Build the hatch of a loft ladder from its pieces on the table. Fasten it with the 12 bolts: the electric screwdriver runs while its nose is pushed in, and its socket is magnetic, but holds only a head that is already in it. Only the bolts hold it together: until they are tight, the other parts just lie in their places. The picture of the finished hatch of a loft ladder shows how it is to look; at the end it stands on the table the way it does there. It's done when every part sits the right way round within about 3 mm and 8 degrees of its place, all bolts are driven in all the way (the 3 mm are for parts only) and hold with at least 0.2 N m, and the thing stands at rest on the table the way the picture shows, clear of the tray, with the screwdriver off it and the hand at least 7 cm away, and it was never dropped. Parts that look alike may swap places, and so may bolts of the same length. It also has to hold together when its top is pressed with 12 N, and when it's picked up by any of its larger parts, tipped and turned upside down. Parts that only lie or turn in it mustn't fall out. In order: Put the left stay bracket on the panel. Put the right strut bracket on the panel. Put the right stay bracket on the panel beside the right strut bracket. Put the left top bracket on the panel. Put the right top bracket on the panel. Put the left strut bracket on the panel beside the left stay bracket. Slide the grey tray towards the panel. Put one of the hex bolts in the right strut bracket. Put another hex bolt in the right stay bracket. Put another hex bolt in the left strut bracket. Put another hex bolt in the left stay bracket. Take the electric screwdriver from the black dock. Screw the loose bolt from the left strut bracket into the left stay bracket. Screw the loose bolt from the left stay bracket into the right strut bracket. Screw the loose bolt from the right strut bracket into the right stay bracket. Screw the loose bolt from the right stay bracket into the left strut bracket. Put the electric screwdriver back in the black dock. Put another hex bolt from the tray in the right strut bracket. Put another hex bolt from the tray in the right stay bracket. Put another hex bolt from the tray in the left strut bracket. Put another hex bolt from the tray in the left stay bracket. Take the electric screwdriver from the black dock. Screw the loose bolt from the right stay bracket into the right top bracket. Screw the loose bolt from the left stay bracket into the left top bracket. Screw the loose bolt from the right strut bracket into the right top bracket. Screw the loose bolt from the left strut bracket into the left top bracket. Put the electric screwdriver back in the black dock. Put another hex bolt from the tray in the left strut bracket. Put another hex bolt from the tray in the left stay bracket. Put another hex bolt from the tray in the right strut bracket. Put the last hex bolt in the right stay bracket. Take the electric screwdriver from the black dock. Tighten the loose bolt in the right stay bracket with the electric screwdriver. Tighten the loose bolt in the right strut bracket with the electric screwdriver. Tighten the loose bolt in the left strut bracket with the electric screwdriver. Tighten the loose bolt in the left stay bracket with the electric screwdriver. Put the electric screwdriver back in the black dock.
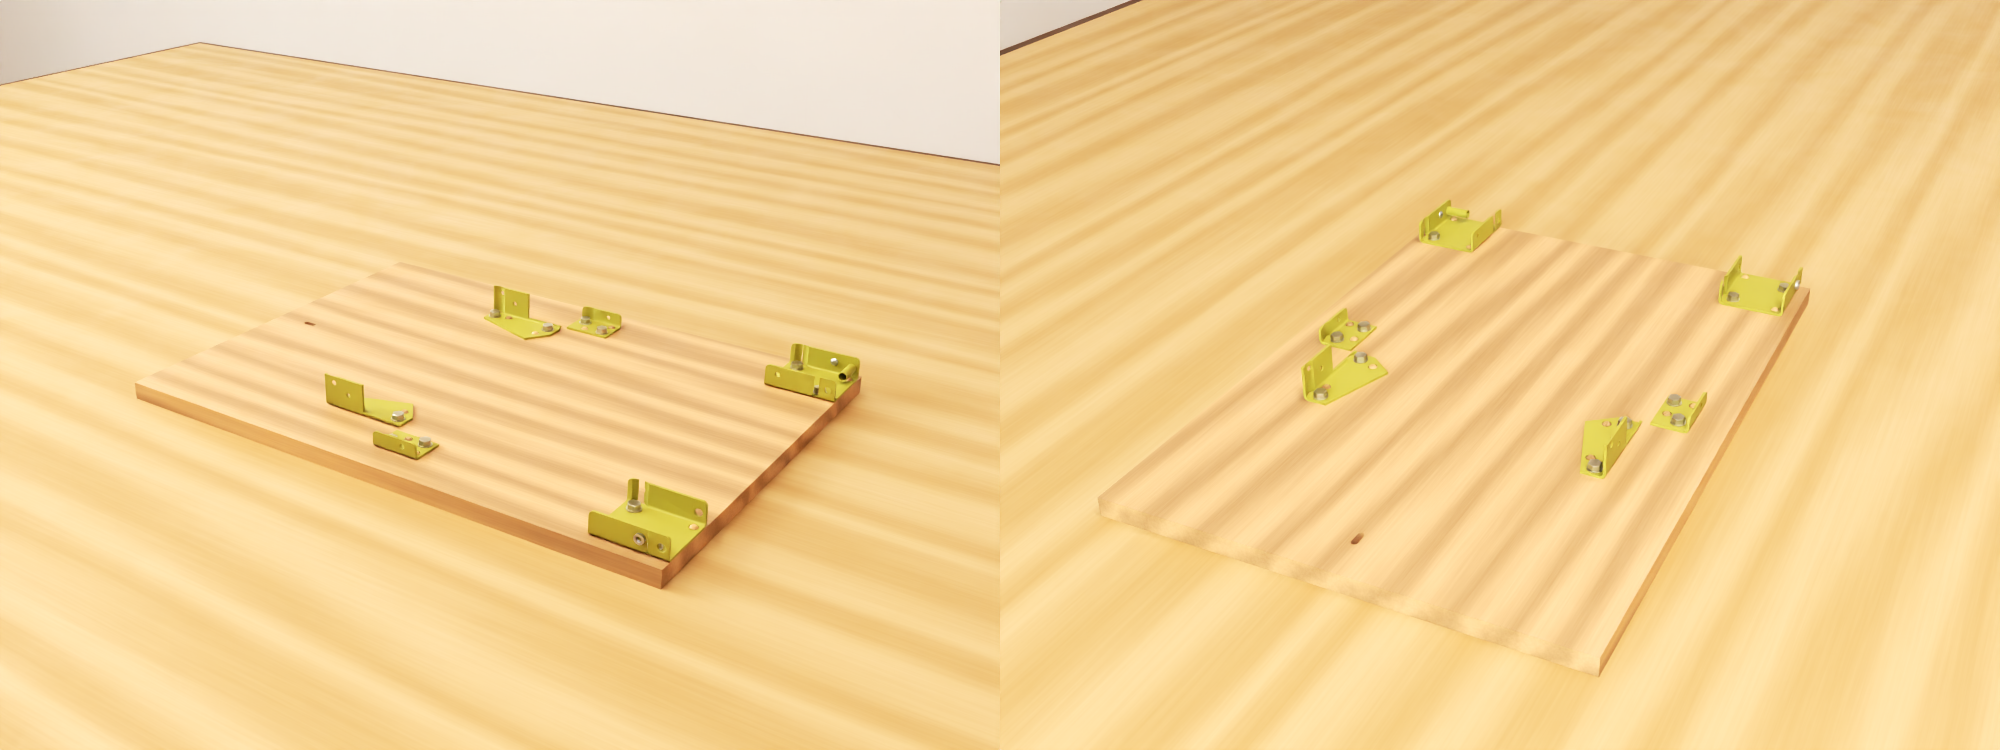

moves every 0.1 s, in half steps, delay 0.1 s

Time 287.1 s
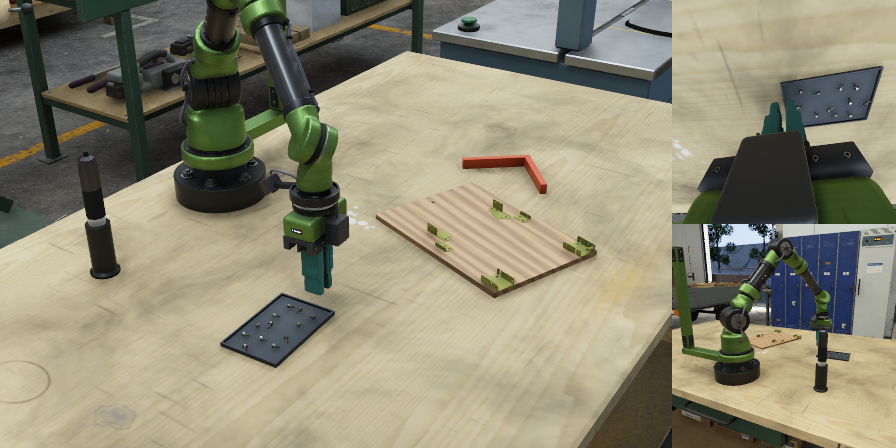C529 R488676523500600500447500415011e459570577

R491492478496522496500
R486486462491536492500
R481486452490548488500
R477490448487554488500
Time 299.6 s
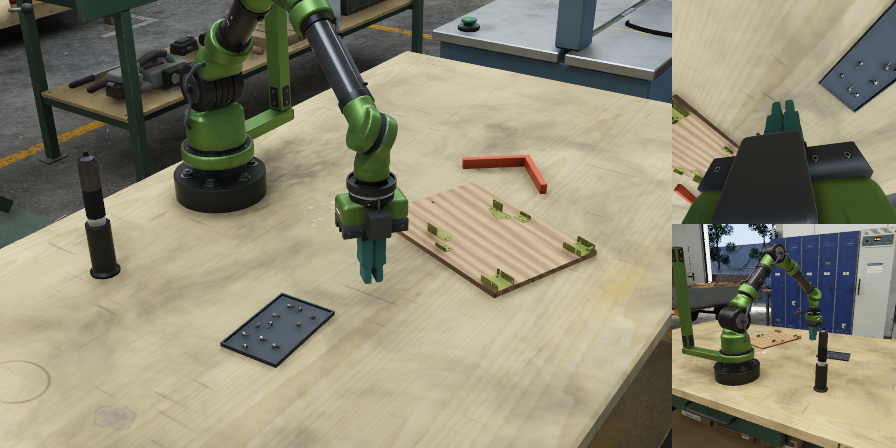C529 R509674528500600500403500475006e474573582

R572502578501496499500
R566500579501496499500
R559500580500496500500
R558508582
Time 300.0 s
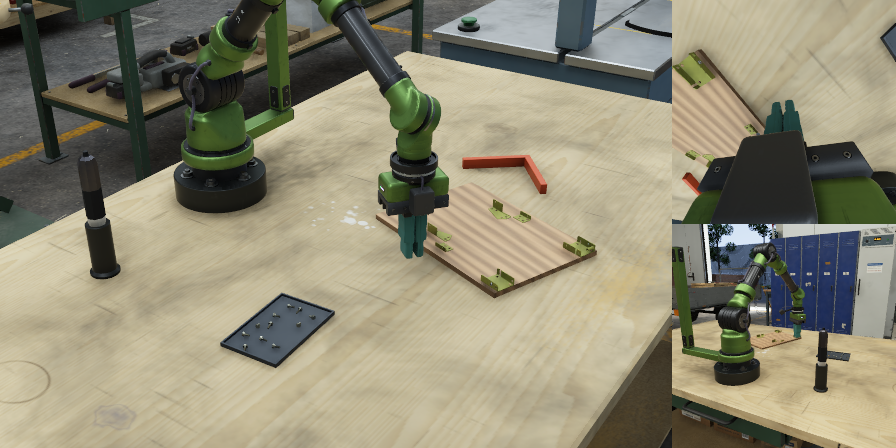C529 R525674545500600500404500473006e480572590

R558514579500498500500
R549520571
R539522555501496499500
R524518533
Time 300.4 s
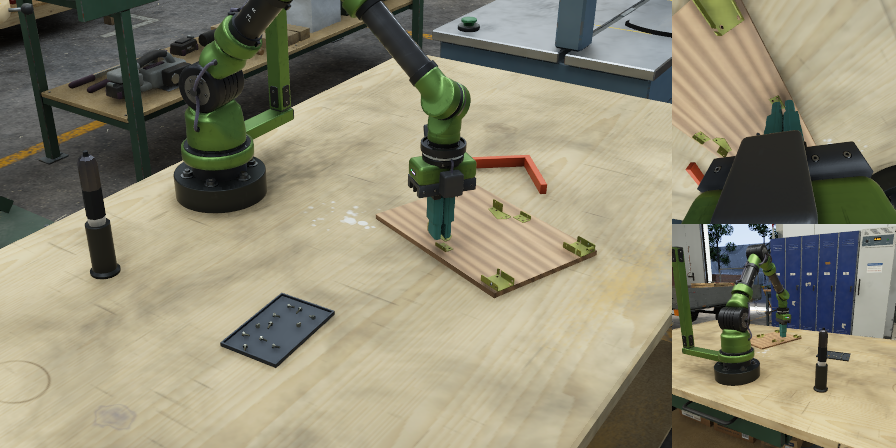C529 R537677562499600500404499471006e485573597

R513508515
hold
hold
hold
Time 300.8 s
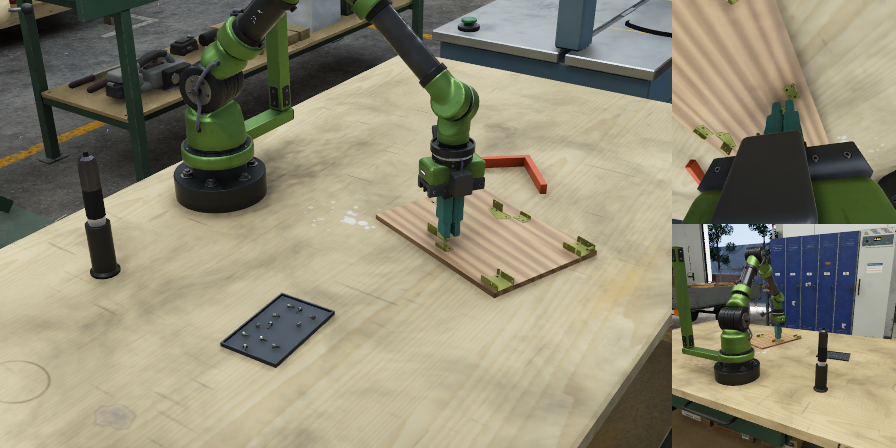C529 R541679567500600500405500470006e488574598

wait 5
R499502501
hold
R500500500
hold
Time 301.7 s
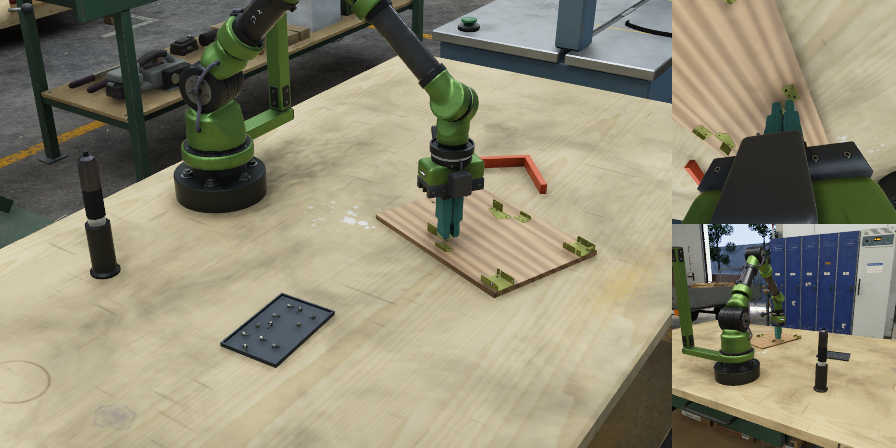C529 R540680567500600500405500470006e488574598

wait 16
R500502500
R500510500
R500512500
R500510500
R500506500
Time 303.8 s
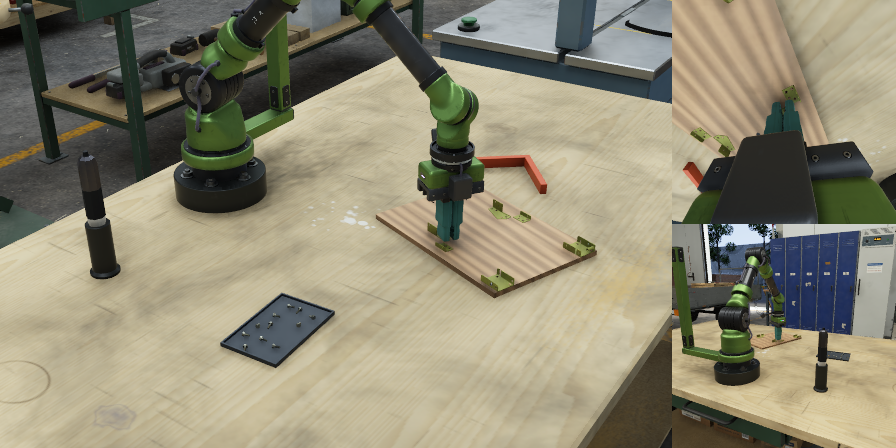C529 R540681567500600500405500470006e488575598

R500504500
R500504500
hold
R499502499
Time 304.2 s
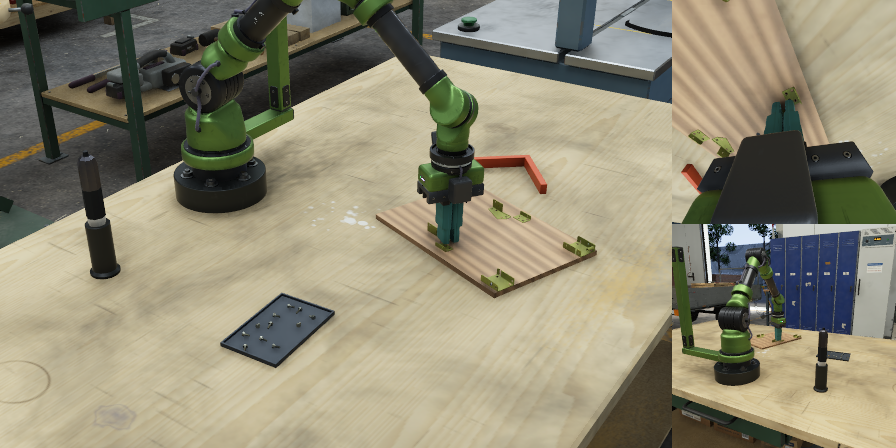C529 R540682567500600500405500470006e489575598

R500502497
hold
R500502500
hold
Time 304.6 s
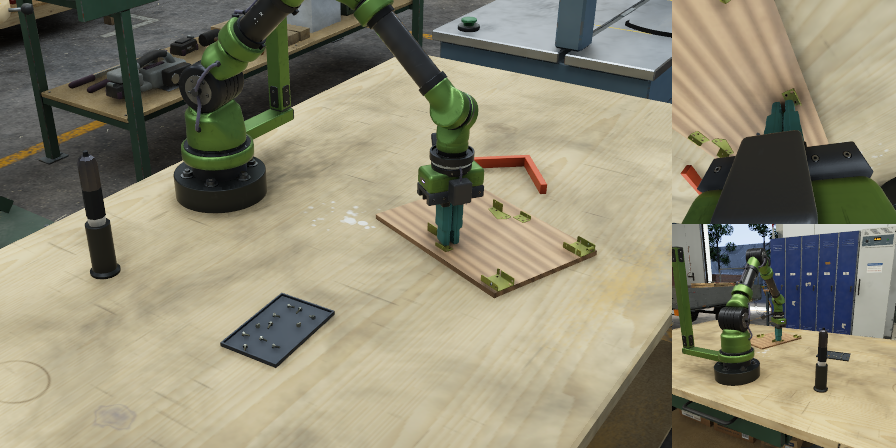C529 R540683567500600500405500470006e489575597

hold
hold
hold
hold
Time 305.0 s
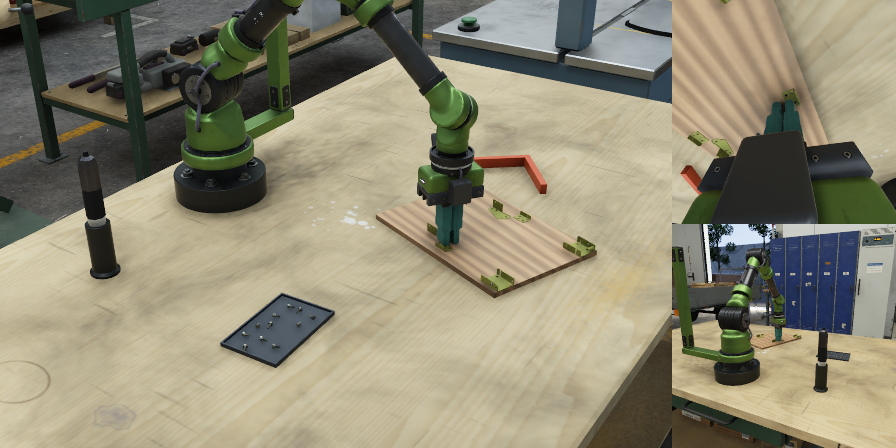C529 R540683567500600500405500470006e489575597

hold
hold
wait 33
R500500500499500501514
R500500500499500501505
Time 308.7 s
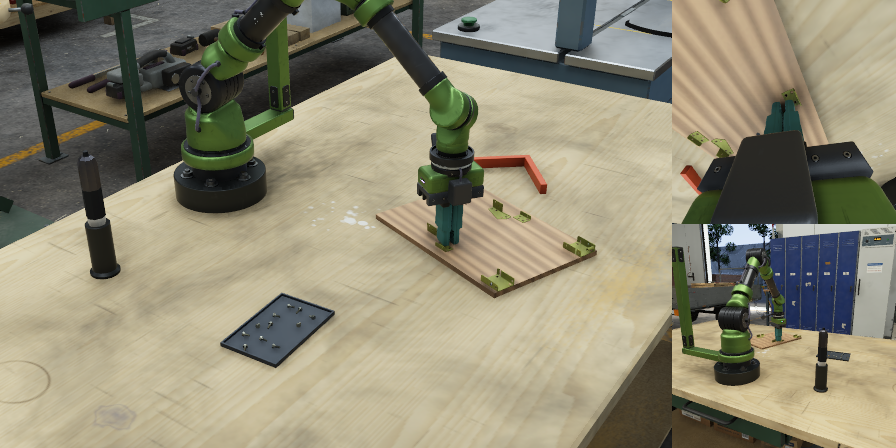C529 R540683567500600500405500470006e489575597

hold
R501500499
hold
R500498500
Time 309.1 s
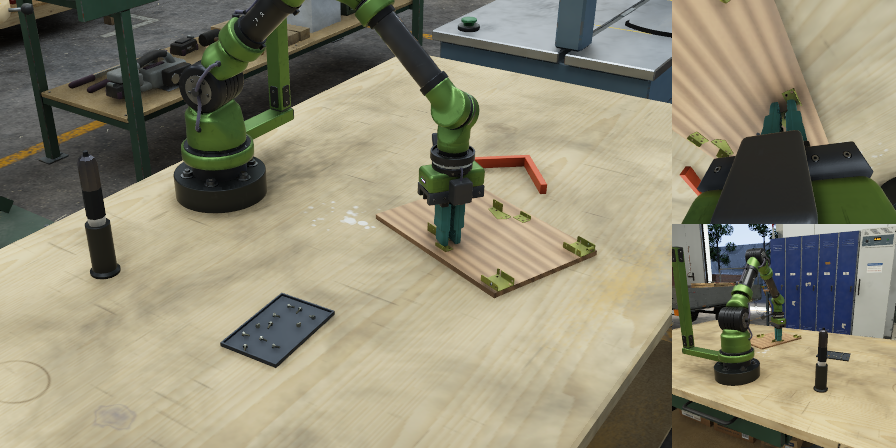C529 R540683567499600500405499470011e489575598

R500496500
R500490500
R499482499
R490472490499494499500
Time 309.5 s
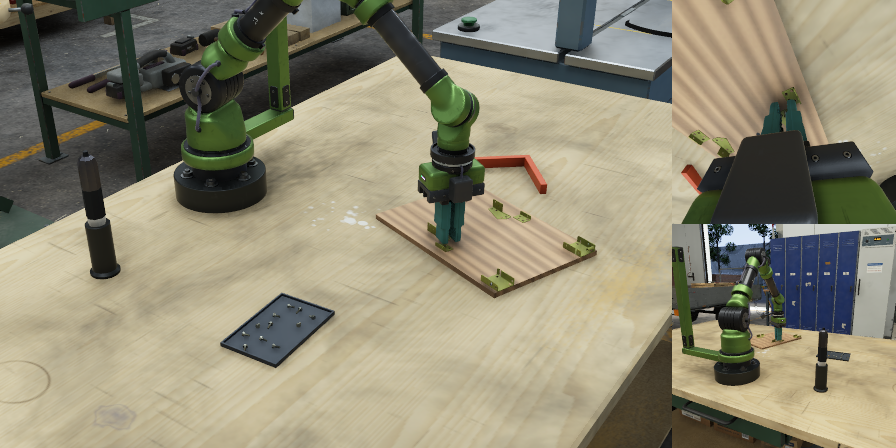C529 R540681567499600500405499470011e489575598

R477466478499486499500
R459470459496474499500
R443476444493464496500
R434484436491460495500
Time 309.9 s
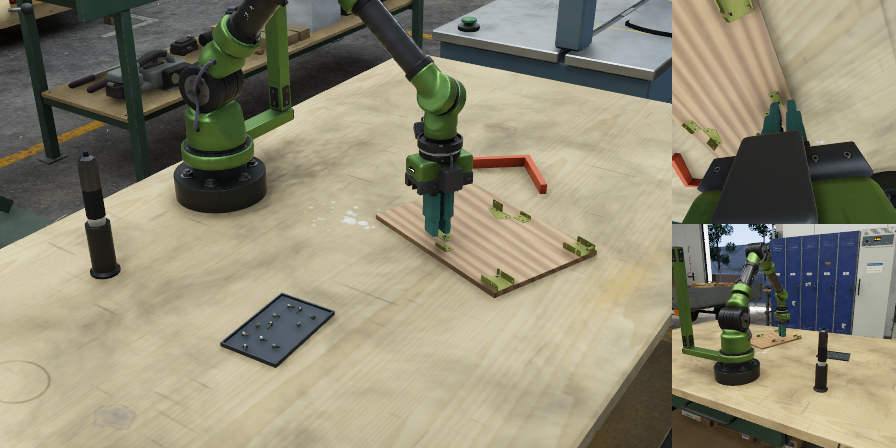C529 R534675560501600497410500456011e483571597

R430490434491456495500
R427496434493456496500
R427498440493456496500
R425498443493456493500
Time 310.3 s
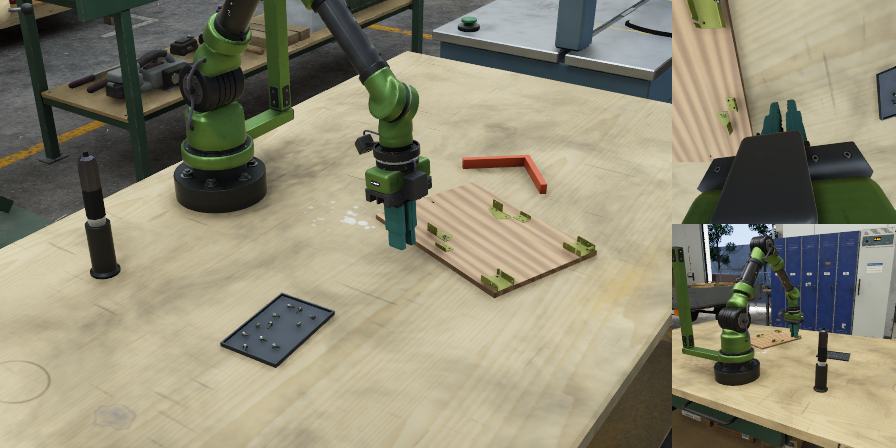C529 R518673546507599493429500430011e472566592

R423496444494456492500
R420498447494454492500
R416500452496454493500
R415506453496456493500
